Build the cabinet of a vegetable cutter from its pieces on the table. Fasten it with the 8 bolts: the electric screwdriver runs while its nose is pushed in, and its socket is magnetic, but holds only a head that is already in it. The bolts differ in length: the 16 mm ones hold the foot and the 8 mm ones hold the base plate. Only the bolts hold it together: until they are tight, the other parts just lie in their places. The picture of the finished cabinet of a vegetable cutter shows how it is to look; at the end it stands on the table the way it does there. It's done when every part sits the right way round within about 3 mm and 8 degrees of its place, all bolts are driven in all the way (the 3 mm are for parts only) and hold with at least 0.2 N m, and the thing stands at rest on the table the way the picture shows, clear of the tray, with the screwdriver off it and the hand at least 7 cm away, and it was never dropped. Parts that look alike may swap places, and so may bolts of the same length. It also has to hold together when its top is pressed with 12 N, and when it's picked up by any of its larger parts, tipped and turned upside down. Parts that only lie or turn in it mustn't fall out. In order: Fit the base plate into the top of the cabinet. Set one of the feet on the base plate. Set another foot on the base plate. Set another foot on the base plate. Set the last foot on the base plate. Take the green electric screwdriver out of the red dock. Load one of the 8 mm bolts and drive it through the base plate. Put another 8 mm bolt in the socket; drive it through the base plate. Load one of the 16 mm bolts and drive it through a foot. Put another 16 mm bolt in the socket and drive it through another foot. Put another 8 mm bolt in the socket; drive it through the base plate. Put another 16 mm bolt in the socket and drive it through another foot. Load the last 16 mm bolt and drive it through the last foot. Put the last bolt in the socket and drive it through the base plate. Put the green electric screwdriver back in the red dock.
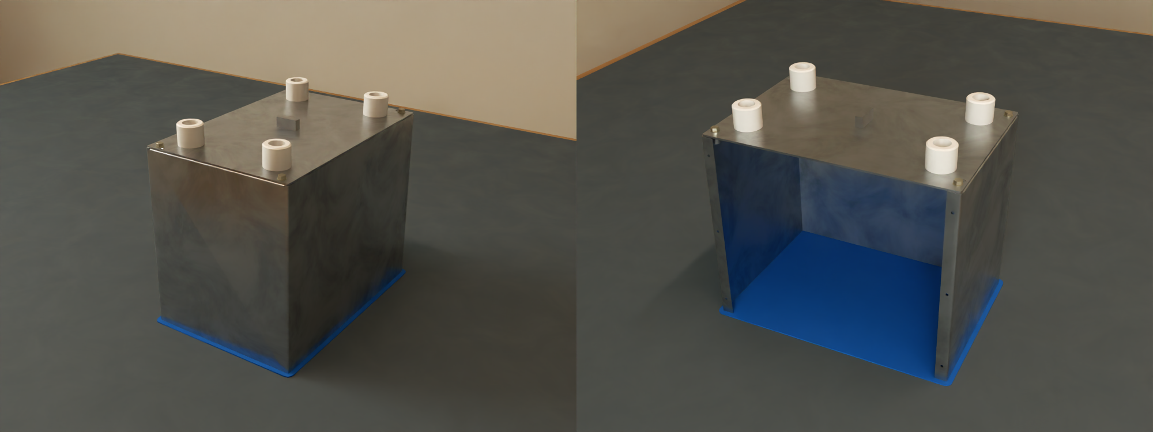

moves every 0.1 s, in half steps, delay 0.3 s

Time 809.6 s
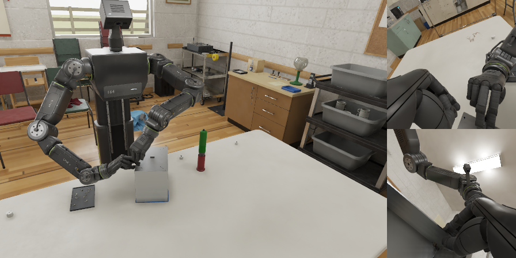C526 R452658477596528509528404502001t512533604i520546607m506548605r492536547l482535543e346634500 L454641468484597518554493584000t518463567i515459605m505463562r492466555l481467550e509592544

R456496499i500502501r500499505l500499504 L617464570496484493500e566474596
R445498496i500497502l500500503 L619468572497486494500
R443498498r500499503 L618472574497486494500
R455498498 L618472574499488496500
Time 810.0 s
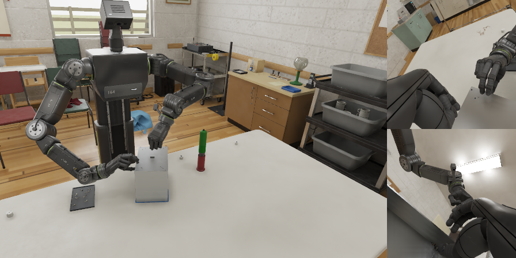C526 R449657477596528508528404502027t512521605i520562603m506559605r492534552l482533547e344634500 L471634478486598513544494590000t518463567i515459605m505463562r492466555l481467550e521586556

R469498500i500499500r500500501 L619474575499488496500
L622476575499488496500e529482602
L624478577497488494500
L625478575499488493500
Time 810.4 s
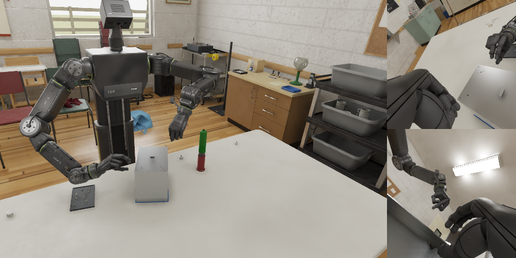C526 R440657476595529508528404502026t512520605i520559605m506559605r492533555l482533550e338631501 L490629489488599510536495593000t518463567i515459605m505463562r492466555l481467550e531583574

L624478574499488493500
L624476574497488494500
L622478575497486494500
L621482574497486494500
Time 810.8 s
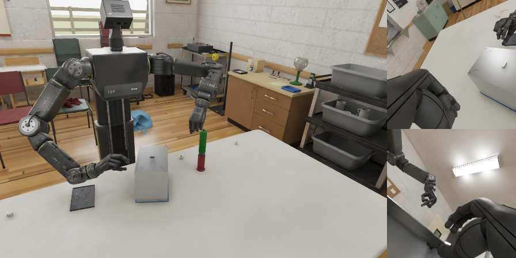C526 R439657476596528508528404502026t512520605i520559605m506559605r492534556l482533550e337630501 L508626500490599508531496595000t518463567i515459605m505463562r492466555l481467550e535581591

L619486572497484492500
L617492572496484493500
L610498568496482490500
L595502560496480490500
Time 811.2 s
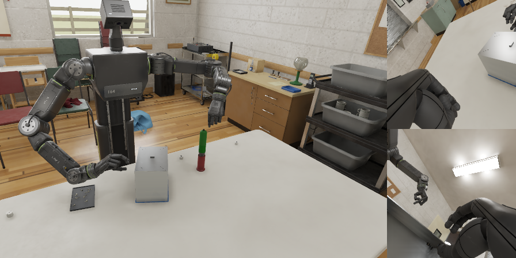C526 R439657476596528508528404502026t512520605i520559605m506559605r492534556l482533550e337630501 L531622513493600505522497597000t518463567i515459605m505463562r492466555l481467550e535579606

L574504547496480490500
L547504532496484493500
L524504518
hold
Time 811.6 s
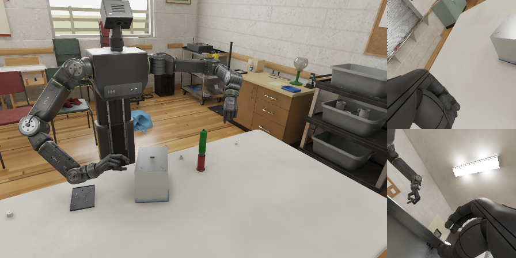C526 R439657476595528508528404502026t512520605i520559605m506559605r492534556l482533550e337630501 L550622524497600502512499599000t518463567i515459605m505463562r492466555l481467550e534579616

hold
hold
L499498501
hold
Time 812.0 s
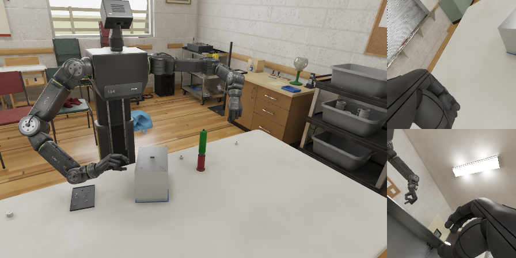C526 R439657476595528508528404502026t512520605i520559605m506559605r492534556l482533550e337630501 L554623527500600500506500600000t518463567i515459605m505463562r492466555l481467550e533579619

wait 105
Li500499500
Lt500500509i499490503m500500506
Lt498510528i500478504m499496521
Lt496533536i502462502m499476538
Lt496543527i504466499m499456535l501500500
Lt497537511i505473496m500456521
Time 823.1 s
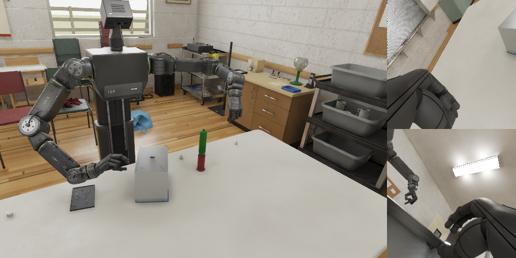C526 R439657476595528508528404502026t512520605i520559605m506559605r492534556l482533550e337630501 L555623527500600500506500600000t518463572i514454606m505464566r492466555l481467550e533579619

Lt499521499m502470506
Lt499509498m501484500
hold
hold
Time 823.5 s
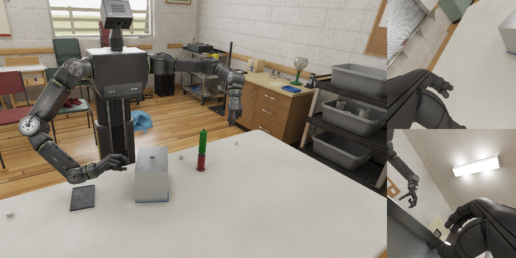C526 R439657476595528508528404502026t512520605i520559605m506559605r492534556l482533550e337630501 L555623527500600500506500600073t513504605i518415606m504421606r492466555l482467550e533579619

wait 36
L497500503t500495501i500505501m500506500
R494500500501500501500 L494502506500502500500t500490501i500511501m500511500
R492498500501502504500 L487512518500508500500t500487501i501513501m500512500
R484498499504508510500 L479526536500518500500t500488500i501511500m500512500
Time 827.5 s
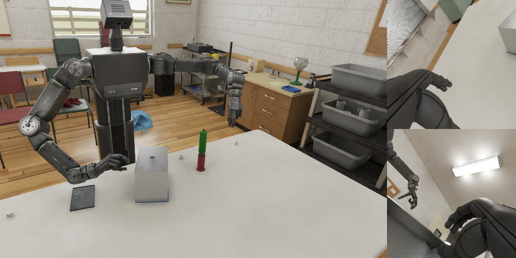C526 R439657476595528508528404502026t512520605i520559605m506559605r492534556l482533550e337630501 L555623527500600500506500600080t513510603i519411604m505410605r492466555l482467550e533579619

R477498497509514517500 L471542561500528500500t500489500i500510500m500512500
R472496497513520524500 L468554587500534500500t500489500i500510500m500512500
R465496496516524530500 L468562606500536500500t500493500i500501500m500502500l500500499
R457498492517526534500 L471566618500536500500t501481497i499507499m500508498r500500498l500500498
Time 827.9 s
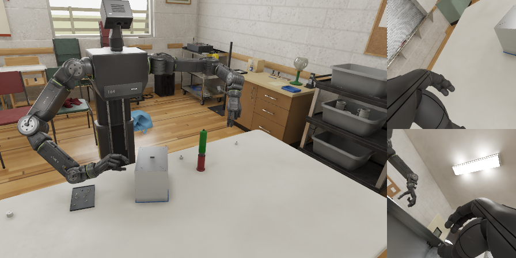C526 R439657476595531507531405501026t512520605i520559605m506559605r492534556l482533550e335629501 L553625529500600500510500599060t513497605i520425606m505423605r492466555l482467550e533579621

R449500489517528537500 L474566620500534500500t503467491i499515497m500515496
R442498485517528537500 L474566620501534501500t504462485i498521495m500520494r500500497l501500498
R436498482516528535500 L470568616501534501500t499512502i501498500m500497501r500500502l500500501e469490554
R429496481517528534500e441444520 L460572612501536501500i501490502r500500502
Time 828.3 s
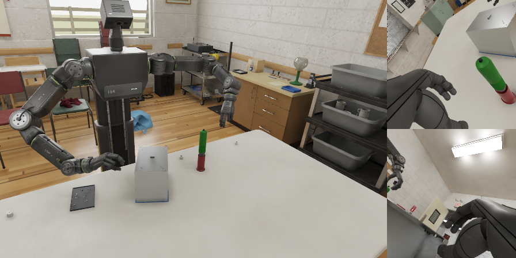C526 R433657475589545499544411489026t512520605i520559605m506559605r492534556l482533550e326624504 L548635544500600500529500596040t513485604i520432606m505432605r492466555l482467550e529578632

R425498479519528535500 L446578601500536500500m500488504e475496537
R422498477519528535500 L431580584500538500500
R418500475517526537500 L417584559501538501500
R413500474517526537500 L404582529501538501500
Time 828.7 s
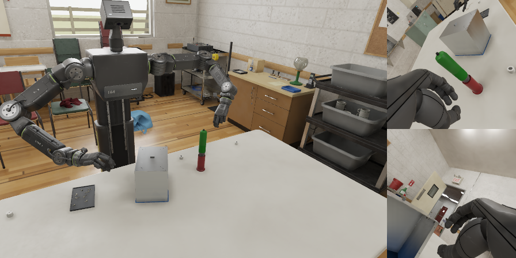C526 R423658471577563491558424472026t512520605i520559605m506559605r492534556l482533550e315616507 L544646564500600500548500588021t513474603i520440604m505440604r492467555l482467549e523575642

R408500471517528537500 L394580500501532501500
R405504468517530537500 L389576476500524500500
R401504464517530537500 L388570457500516500500
R398504464517530537500e476456530 L389564442e532540439
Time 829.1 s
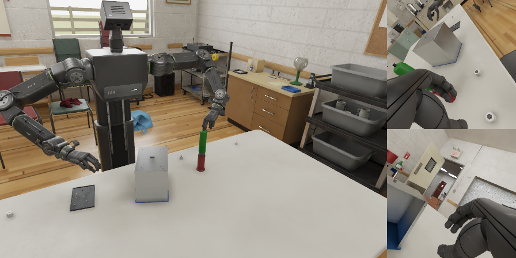C526 R409658467561578488567441455026t512520605i520559605m506559605r492534556l482533550e306607512 L532660575500600500565500576038t512486604i520436605m505436605r492467555l482467550e522575645

R396504463517530537500 L395562433
R398504461517530537500e483464520 L405564432e533550418
R398506458517530537500e487488524 L420564441
R399504460516528538500e495510528 L442558454
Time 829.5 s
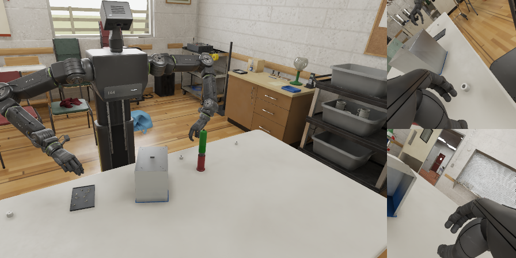C526 R393659462542590489568461439026t512520605i520559605m506559605r492534556l482533550e301601519 L514672569500600501574500568038t512486604i520436605m505435605r492467555l482467550e526581638

R398504458516528535500e499526533 L462546471
R394506460514526534500e505540532 L479530485
R388510460512522528500e507550535 L491516494
R382514463510518521500e507544532
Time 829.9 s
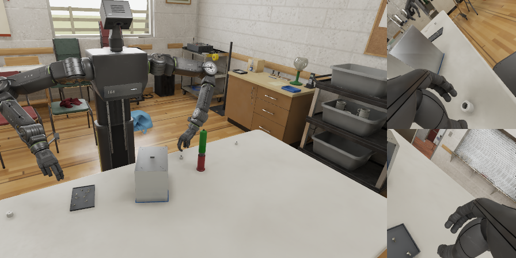C526 R376660456521598493564481425026t512520605i520559605m506559605r492534556l482533550e299596522 L500683559500600501574500568038t512486604i520436605m505435605r492467555l482467550e531589624

R378518461506512514500
R377522460503508508500e506526520
R382524460
R395526464
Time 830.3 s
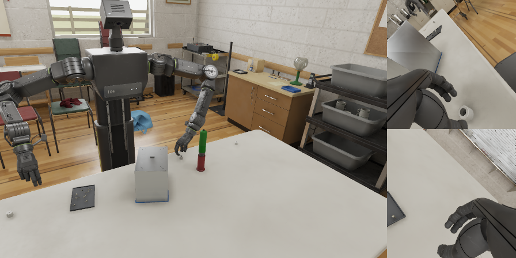C526 R358662449504600499555497417026t512520605i520559605m506559605r492534556l482533550e299603527 L497687556500600500574500568038t512486604i520436605m505435605r492467555l482467550e531591620

R418524472
R445516482
R470510490
hold
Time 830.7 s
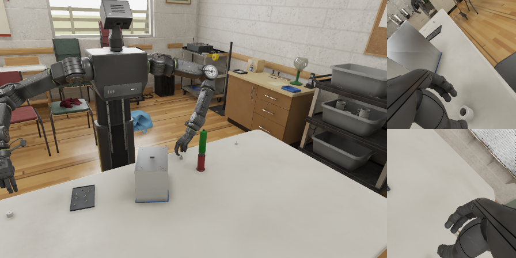C526 R341665444500600501553501415026t512520605i520559605m506559605r492534556l482533550e300606529 L497687556500600500574500568038t512486604i520436605m505435605r492467555l482467550e531591620

hold
hold
hold
hold
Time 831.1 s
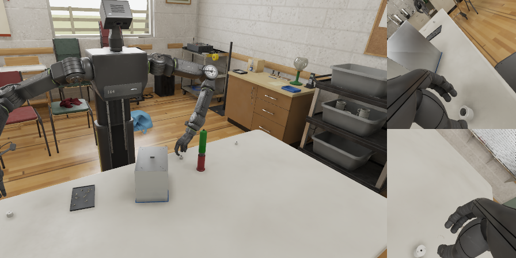C526 R332668440500600501553500415026t512520605i520559605m506559605r492534556l482533550e300606529 L497687556500600500574500568038t512486604i520436605m505435605r492467555l482467550e531591620

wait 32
L500500503
L500504503
L500508503
L499518501
L501526501
L501530501
L500528503
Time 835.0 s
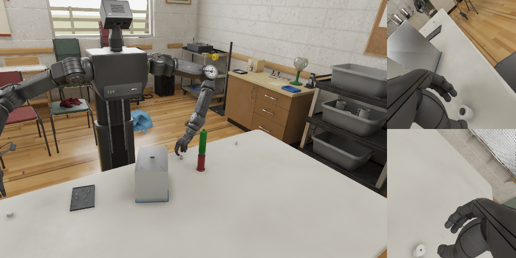C526 R332668440500600500553500415026t512520605i520559605m506559605r492534556l482533550e300606529 L497688556500600500574500568038t512486604i520436605m505435605r492467555l482467550e531592620

L500522503
hold
L499506501
hold
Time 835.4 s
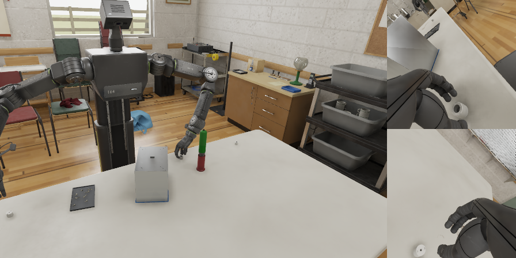C526 R332668440500600501553500415026t512520605i520559605m506559605r492534556l482533550e300606529 L497692556500600500574500568038t512486604i520436605m505435605r492467555l482467550e531594618

hold
Lt500498500i500501500m500501500
Lt500492500i500507500m500507500
Lt500488500i500512500m500512500
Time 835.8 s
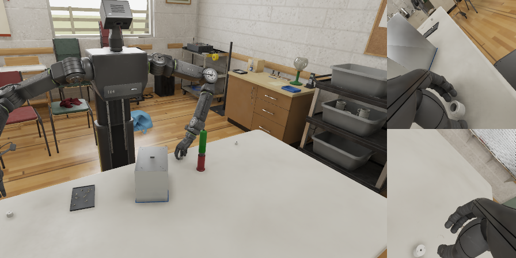C526 R332668440500600500553500415026t512520605i520559605m506559605r492534556l482533550e300606529 L497694556500600500574500568038t512486604i520436605m505435605r492467555l482467550e531596617

L501500501t500488500i500512500m500512500
Lt500497500i500501500m500501500
Lt501493498i499502499m500503498r500499499l500500499
Lt501487496i499504498m500505497r500500497l501500498
Lt501487496i499506498m500507497
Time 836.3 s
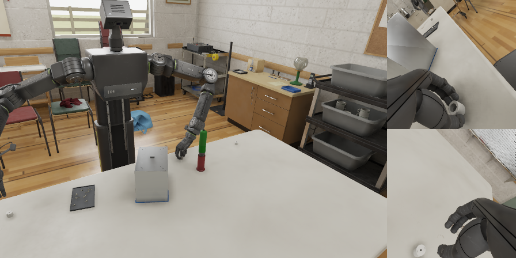C526 R332668440500600500553500415026t512520605i520559605m506559605r492534556l482533550e300606529 L497694556500600500574500568018t513476605i520446605m505445605r492467555l482467550e531596617

Lt501488496i499507498r500500498l501499498
Lm500507497r500500498l501500498
Lm500507498r500500498
Lr500500498l500500498
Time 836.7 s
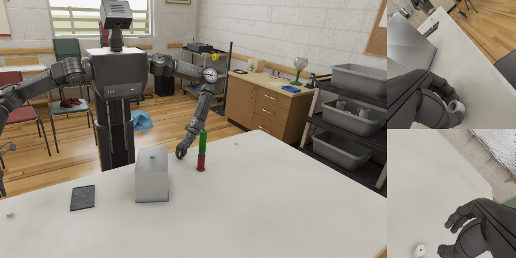C526 R332668440500600501553500415026t512520605i520559605m506559605r492534556l482533550e300606529 L497694556500600500574500568015t513473604i520446605m505445605r492466553l482467548e531596617

Lr500500498l500500498
L499498501r500500498
L499494501r500500498l500499498
L499488501
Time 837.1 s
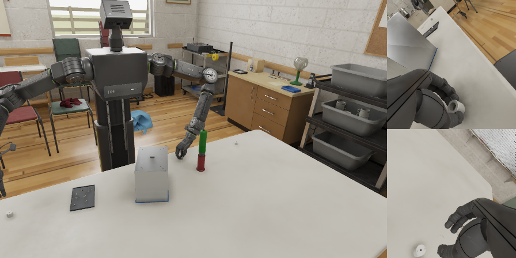C526 R332668440500600500553500415026t512520605i520559605m506559605r492534556l482533550e300606529 L497694556500600500574500568015t513474604i519446605m505446605r492466551l483467546e531596617

L500478500r499499499
L497466500496496499500t500488497l500499499
L493454496490490499500r500499499
L486440489482482499500r500499499
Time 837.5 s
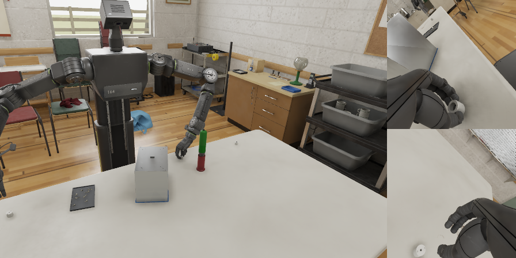C526 R332668440500600501553500415026t512520605i520559605m506559605r492534556l482533550e300606529 L497694556500600500574500568015t513474604i519446605m505446605r492466549l482466544e531595617

L477428478473474502500t501488496r500499499
L467416468468472507500
L460408458463474512500r500499499
L453402448463478517500
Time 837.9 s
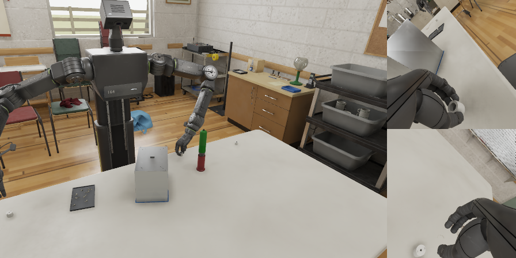C526 R332668440500600501553500415026t512520605i520559605m506559605r492534556l482533550e300606529 L497688556501600497572501570015t512474604i519447605m505446605r492465548l482465543e531591621

L447398442462480522500
Re501502499 L444394437462484524500
L441394437462488527500
L441392434462492530500
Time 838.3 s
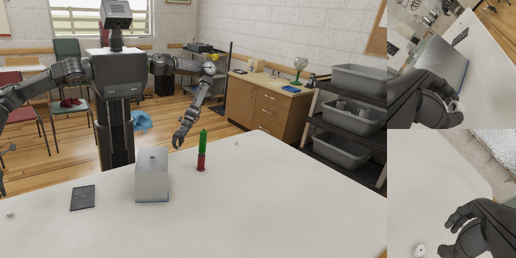C526 R331668440500600500553500415026t512520605i520559605m506559605r492534556l482533550e300606529 L491672548498597477559520578015t513474604i519447605m505446605r492464547l482465543e529588628

L444398431462496536500
L451404433464502537500
L453412434466508540500e505536463
L457426441469514540500
